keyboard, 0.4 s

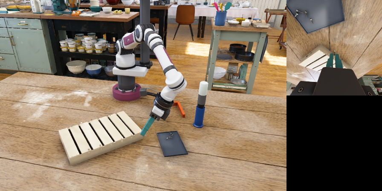R 2 529 692, -45 89 6, -24 -6 -97, 6. Camera 1376, 0 47 88, 100 0 0

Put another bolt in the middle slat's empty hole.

> a77 r5 s5 i5 q5 j24 x6
